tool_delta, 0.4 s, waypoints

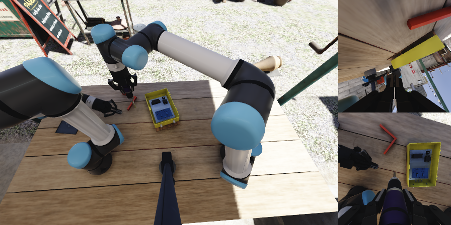R -219 514 436, 0 100 0, 95 0 30, 44. L -338 731 428, 90 41 -15, 32 -38 87, 1. Camera 847, 0 87 50, 100 0 0

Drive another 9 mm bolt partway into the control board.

R500500499500500500491 L471545564495479482499
